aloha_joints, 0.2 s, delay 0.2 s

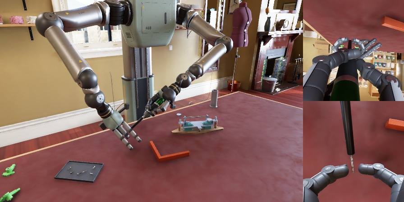R joints 68 72 -113 94 -37 19 110, 394 -356 802, 0 50 -87, 100 0 0, 14, tips 0 -17 129, 23 101 131, 0 15 131, -23 97 134. L joints 59 18 -107 95 -7 -5 -32, 399 -217 887, 3 -87 -49, 100 5 -2, 22, tips 0 12 145, 23 3 140, 0 -28 148, -23 3 140. Torso joints 821. Base. Camera 1121 -671 1256, -79 50 -35, 54 84 -2
[1.038, 0.308, -1.871, 1.658, -0.119, -0.088, -0.557, 0.18, 0.000, 0.012, 0.145, 0.023, 0.003, 0.140, 0.000, -0.028, 0.148, -0.023, 0.003, 0.140, 1.194, 1.261, -1.968, 1.646, -0.639, 0.326, 1.926, 0.11, 0.000, -0.017, 0.129, 0.023, 0.101, 0.131, 0.000, 0.015, 0.131, -0.023, 0.097, 0.134, 0.821, 0.000, 0.000, 0.000]

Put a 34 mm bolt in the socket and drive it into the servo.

[1.039, 0.308, -1.871, 1.659, -0.120, -0.088, -0.555, 0.06, 0.000, -0.010, 0.133, 0.023, 0.003, 0.140, 0.000, 0.008, 0.133, -0.023, 0.003, 0.140, 1.221, 1.297, -1.956, 1.667, -0.682, 0.336, 1.914, 0.12, 0.000, -0.017, 0.129, 0.023, 0.104, 0.128, 0.000, 0.015, 0.130, -0.023, 0.103, 0.129, 0.821, 0.000, 0.000, 0.000]
